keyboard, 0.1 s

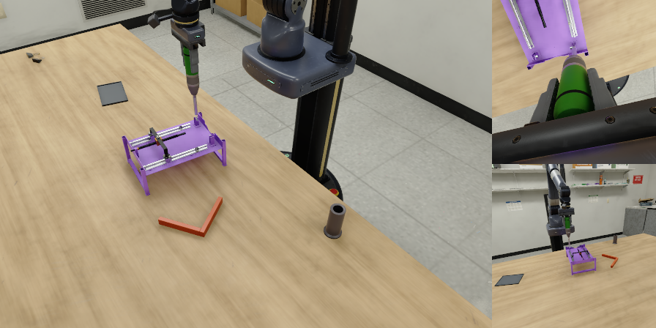R -151 553 1024, 0 100 1, -55 0 84, 37. Base. Camera 842, 1 67 74, 100 -1 0

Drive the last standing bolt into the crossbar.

> f3 s1 x37
